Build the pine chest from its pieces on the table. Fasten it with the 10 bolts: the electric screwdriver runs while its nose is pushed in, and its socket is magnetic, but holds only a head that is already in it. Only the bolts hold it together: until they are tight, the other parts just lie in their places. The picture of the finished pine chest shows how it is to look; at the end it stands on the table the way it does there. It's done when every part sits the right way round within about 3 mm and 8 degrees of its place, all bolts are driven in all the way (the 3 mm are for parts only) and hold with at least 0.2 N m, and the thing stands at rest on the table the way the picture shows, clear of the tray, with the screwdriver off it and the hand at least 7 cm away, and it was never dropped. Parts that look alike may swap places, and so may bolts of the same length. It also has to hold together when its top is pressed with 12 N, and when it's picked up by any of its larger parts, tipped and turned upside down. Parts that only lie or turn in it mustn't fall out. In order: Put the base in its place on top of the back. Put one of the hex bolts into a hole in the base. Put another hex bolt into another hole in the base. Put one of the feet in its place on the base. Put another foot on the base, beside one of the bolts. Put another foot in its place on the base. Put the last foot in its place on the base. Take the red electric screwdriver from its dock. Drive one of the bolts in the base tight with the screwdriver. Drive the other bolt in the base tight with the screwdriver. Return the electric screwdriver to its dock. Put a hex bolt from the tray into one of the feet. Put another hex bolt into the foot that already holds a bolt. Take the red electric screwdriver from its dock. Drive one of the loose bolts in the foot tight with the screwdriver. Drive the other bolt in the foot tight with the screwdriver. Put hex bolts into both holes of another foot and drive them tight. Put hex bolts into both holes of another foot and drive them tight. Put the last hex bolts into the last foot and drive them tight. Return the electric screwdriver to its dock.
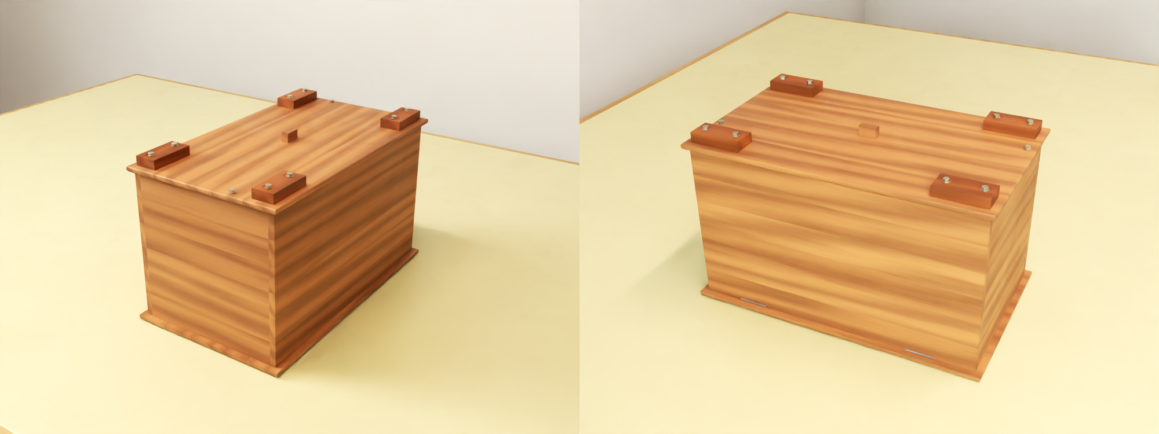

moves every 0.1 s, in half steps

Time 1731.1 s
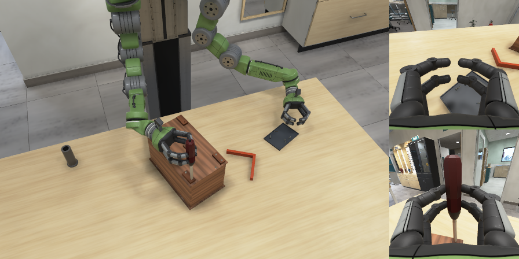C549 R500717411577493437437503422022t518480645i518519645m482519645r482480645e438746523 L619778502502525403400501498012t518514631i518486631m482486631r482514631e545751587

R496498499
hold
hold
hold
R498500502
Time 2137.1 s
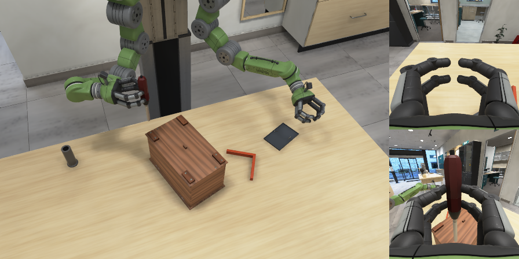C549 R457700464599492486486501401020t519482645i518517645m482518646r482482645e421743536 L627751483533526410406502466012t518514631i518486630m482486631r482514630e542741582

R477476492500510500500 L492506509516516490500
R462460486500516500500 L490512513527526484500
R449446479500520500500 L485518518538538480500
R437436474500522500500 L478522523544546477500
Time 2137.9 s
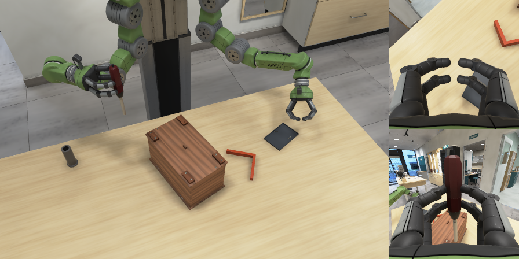C549 R437680455592492462462501407020t519482645i518517645m482518646r482482645e412736529 L617763492498567426412534533011t518514631i518487630m482487631r482513630e552735577

R485482495500510500500 L462552534544558477500
L460554536542560479500
L457556538542560480500
L456556535541562482500
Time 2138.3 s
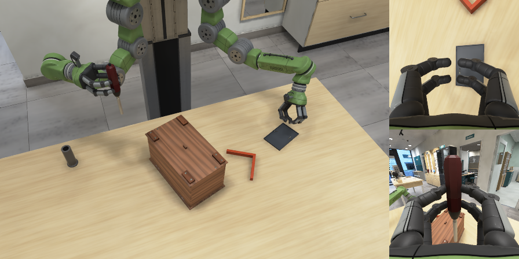C549 R436679454591492459459501409020t519482645i518517645m482518646r482482645e411735529 L608775500484587453441530575010t518513631i518487630m482487630r482513630e555732573

L458556534541562484500
L461554530541564486500
L463552526540564488500
L466548523538564488500
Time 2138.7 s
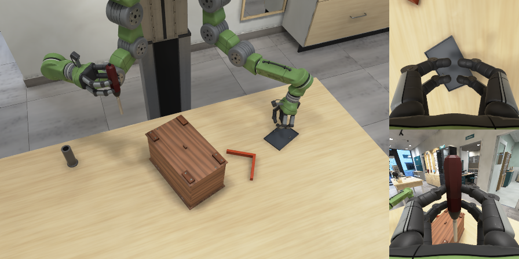C549 R436679454591492459459501409020t519482645i518517645m482518646r482482645e411735529 L600787507480597488484509598010t518513631i518487630m482487630r482513630e555731566

L470542519536558492500
L475538514534552493500
R499496504 L484528510525540496500
L491520507516526499500
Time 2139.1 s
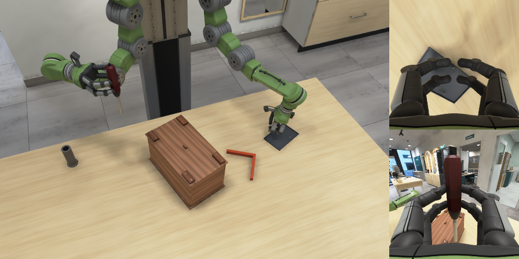C549 R436679454591492459459501409020t519482645i518517645m482518646r482482645e411735529 L596794509484598513516490598010t518513631i518487630m482487630r482513630e555731559

L495510505508512499500
L497502504502504498500
hold
hold
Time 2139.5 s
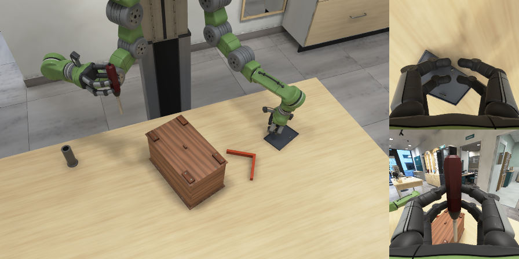C549 R436679454591492460459501409020t519482645i518517645m482518646r482482645e411735529 L596795510486597518521486597010t518513631i518487630m482487630r482513630e554731558

hold
hold
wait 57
L497504504496500501500
L495510503489500502500
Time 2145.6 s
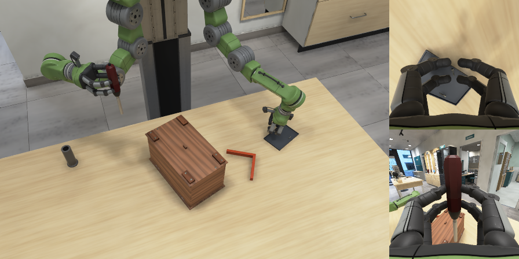C549 R436679454591492459459501409020t519482645i518517645m482518646r482482645e411735529 L596796510485598516521487597010t518513631i518487630m482487630r482513630e554732558

L491516505483500503500
L489518506479500505500
L493518505483500503500
L498514502
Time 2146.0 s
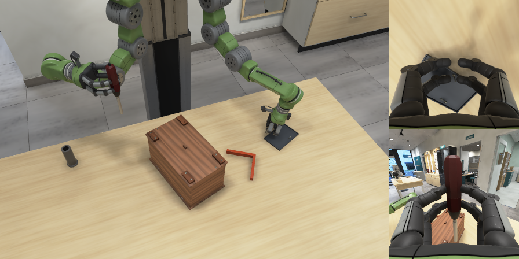C549 R436679454591492460459501409020t519482645i518517645m482518646r482482645e411735529 L594799510483598506521498598010t518513631i518487630m482487630r482513630e552736564

L500508498
L501504494
L503502494
L503500494
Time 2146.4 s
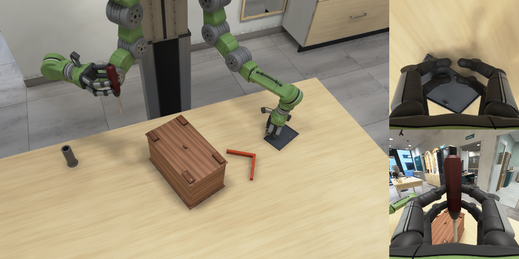C549 R436679454591492459459501409020t519482645i518517645m482518646r482482645e411735529 L594801509483598504521500598010t518513631i518487630m482487630r482513630e552736563

L503500494
L503500492
L503500492
L503500494
